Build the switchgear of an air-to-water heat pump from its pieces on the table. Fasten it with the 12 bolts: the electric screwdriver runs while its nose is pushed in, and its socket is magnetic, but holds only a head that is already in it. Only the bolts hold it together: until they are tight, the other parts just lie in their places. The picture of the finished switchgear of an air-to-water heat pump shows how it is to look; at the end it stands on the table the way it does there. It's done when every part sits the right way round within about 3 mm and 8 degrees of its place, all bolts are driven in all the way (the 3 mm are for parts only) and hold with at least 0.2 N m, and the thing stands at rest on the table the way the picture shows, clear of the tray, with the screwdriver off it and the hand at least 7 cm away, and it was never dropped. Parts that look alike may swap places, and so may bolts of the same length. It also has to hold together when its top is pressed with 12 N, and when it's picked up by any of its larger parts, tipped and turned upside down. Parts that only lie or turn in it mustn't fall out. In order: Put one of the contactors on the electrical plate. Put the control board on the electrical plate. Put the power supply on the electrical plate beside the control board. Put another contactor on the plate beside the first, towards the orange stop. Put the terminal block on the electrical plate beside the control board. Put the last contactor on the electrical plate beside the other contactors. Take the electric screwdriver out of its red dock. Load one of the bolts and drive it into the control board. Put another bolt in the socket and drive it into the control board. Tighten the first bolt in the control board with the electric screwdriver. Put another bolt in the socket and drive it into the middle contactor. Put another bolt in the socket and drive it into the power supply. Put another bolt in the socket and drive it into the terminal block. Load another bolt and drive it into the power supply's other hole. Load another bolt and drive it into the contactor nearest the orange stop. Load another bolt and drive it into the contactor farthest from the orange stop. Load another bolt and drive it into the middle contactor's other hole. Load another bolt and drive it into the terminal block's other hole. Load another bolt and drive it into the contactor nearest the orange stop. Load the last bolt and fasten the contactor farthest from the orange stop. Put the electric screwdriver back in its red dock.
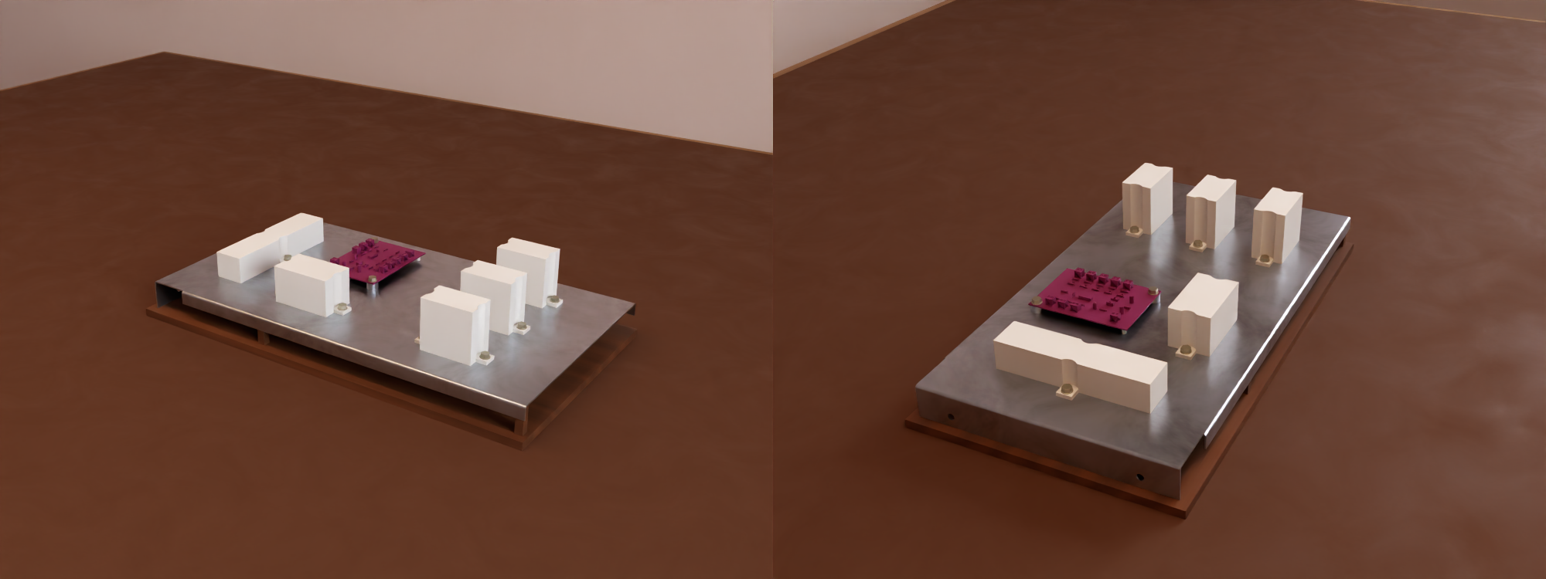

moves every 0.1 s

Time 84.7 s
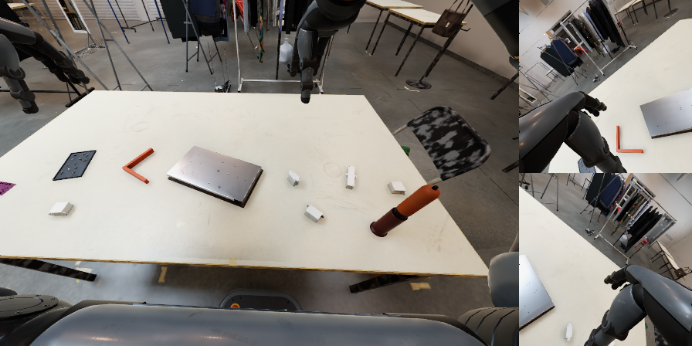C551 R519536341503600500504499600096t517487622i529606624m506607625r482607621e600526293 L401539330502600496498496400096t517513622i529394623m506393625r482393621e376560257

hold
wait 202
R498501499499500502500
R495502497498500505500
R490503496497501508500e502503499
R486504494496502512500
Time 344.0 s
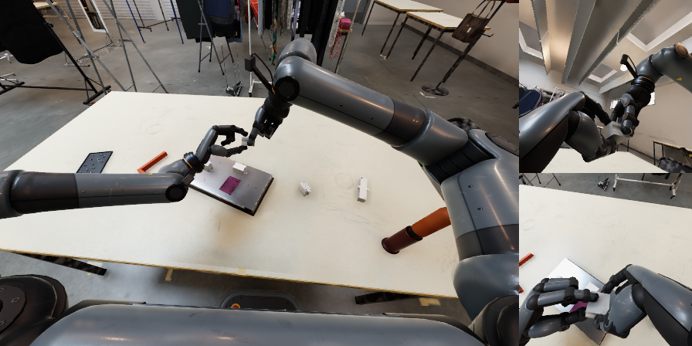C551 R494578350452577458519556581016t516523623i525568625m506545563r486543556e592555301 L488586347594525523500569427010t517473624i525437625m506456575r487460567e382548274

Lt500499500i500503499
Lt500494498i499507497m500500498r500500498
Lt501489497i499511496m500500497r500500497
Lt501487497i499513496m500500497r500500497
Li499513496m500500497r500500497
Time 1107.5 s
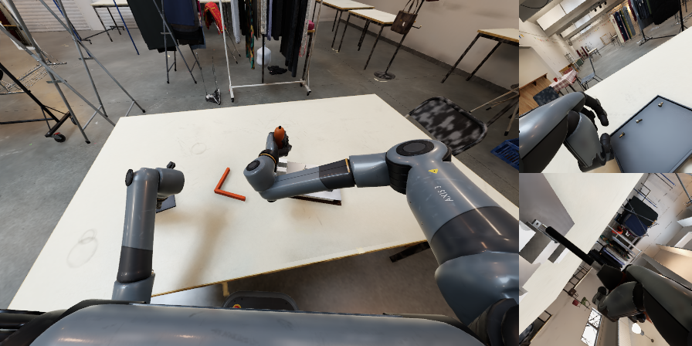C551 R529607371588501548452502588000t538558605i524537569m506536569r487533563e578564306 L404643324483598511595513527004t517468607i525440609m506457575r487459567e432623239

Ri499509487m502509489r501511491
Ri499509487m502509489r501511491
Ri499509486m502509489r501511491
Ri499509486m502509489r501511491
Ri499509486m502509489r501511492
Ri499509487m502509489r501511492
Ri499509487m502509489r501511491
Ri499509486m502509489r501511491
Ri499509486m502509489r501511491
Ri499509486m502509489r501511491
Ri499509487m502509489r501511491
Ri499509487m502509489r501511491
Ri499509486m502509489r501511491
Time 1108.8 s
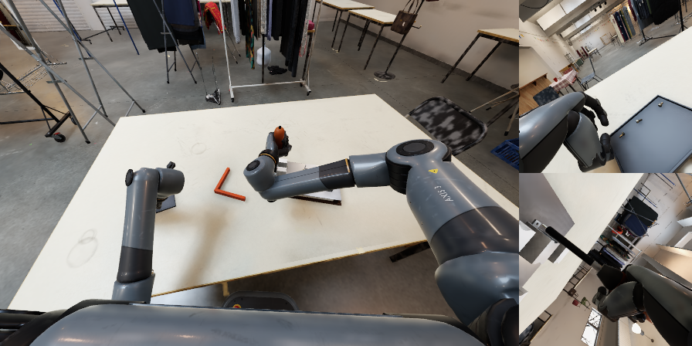C551 R529607371588501548452502588000t538558605i524537570m506536569r487533563e578564306 L404643324483598511595513527004t517468607i525440609m506457575r487459567e432623239

Ri499509486m502509489r501511491
Ri499509486m502509489r501511491
Ri499509487m502509489r501511491
Ri499509487m502509489r501511491
Ri499509486m502509489r501511491
Ri499509486m502509489r501511491
Ri499509486m502509489r501511491
Ri499509487m502509489r501511491
Ri499509487m502509489r501511491
Ri499509486m502509489r501511491
Ri499509486m502509489r501511491
Ri499509486m502509489r501511491
Ri499509487m502509489r501511491
Ri499509487m502509489r501511491
R501500499i499509486m502509489r501511491 L500501500
R501501499i499509486m502509489r501511491 L500503503500499500500
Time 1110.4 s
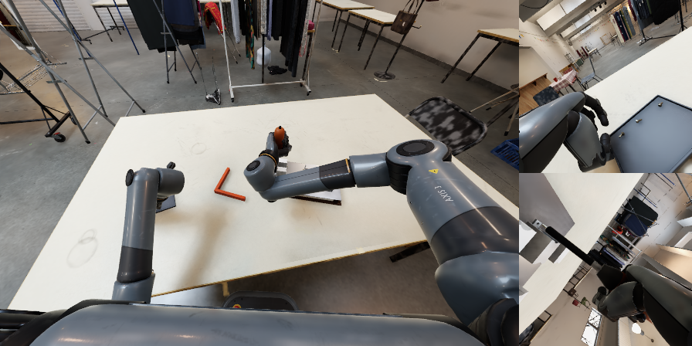C551 R529607371588501548452502588000t538558605i524537570m506536569r487533563e578564306 L404643325483598510595513527004t517468607i525440609m506457575r487459567e432623239

R502502499i499509486m502509489r501511491 L499507506
R502502499i499509487m502509489r501511491 L498510508500499500500
R502502499i499509487m502509489r501511491 L498511508
R501502499i499509486m502509489r501511491 L499509505
Ri499509486m502509489r501511491 L500507502
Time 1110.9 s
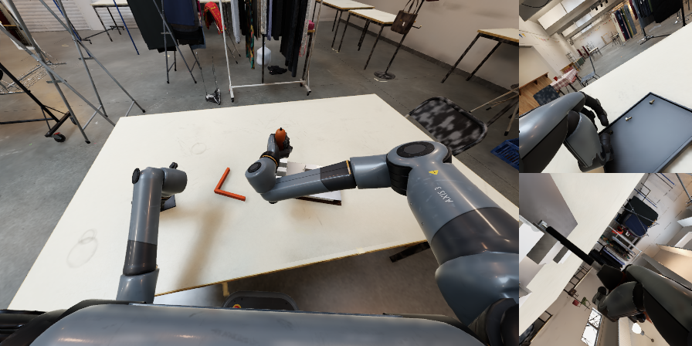C551 R530608371588501548452502588000t538558605i524537570m506536569r487533563e579564305 L403648328483598510595513528004t517468607i525440609m506457575r487459567e433623242

R500501500i499509486m502509489r501511491 L500506500
Ri499509487m502509489r501511491 L500505499
R501500501i499509487m502509489r501511491 L500504499
R502500502i499509486m502509489r501511491 L500503500
R501501502i499509486m502509489r501511491
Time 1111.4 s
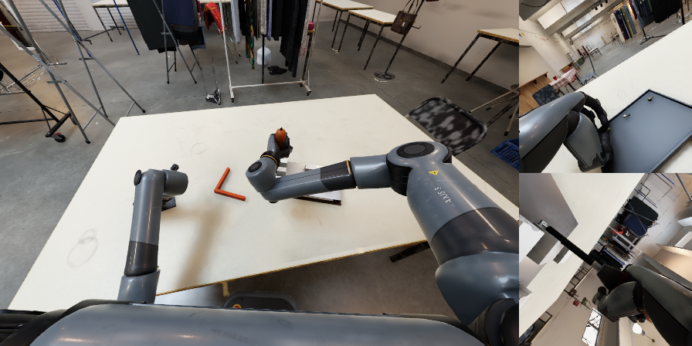C551 R530609371588502548452502588000t538558605i524537569m506536569r487533563e579565306 L403650328483598510595513528003t517467607i525440609m506457575r487459567e434623242

R501501502i499509487m502509489r501511491
R501500503i499509487m502509489r501511491
R501499503i499509487m502509489r501511491 Lt500501502
Ri499509487m502509489r501511490
Ri499509487m502509489r501511490
Ri499509487m502509489r501511490 Lt500499501i500502500
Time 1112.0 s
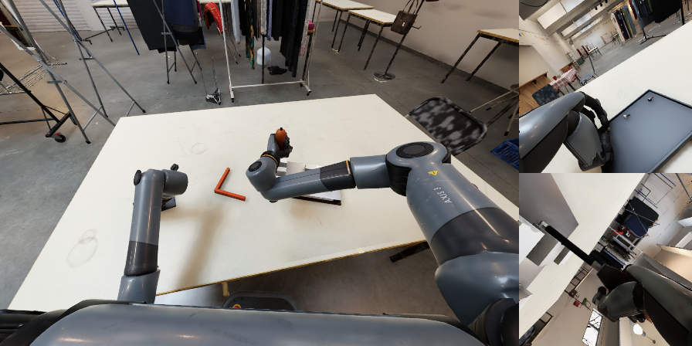C551 R530609372588502548452503588000t538558605i524537569m506536569r487533563e578565306 L403650329483598511595513528003t517467607i525440609m506457575r487459567e434623242

Ri499509487m502510489r501511490 Lt500496501i499505500
Ri499509487m502510489r501511490 Lt500496500
Ri499509487m502509489r501511491 Lt500496500i499505500
Ri499509487m502509489r501511490 Lt500497500i500505499
Ri499509487m502509489r501511490 Li500505499
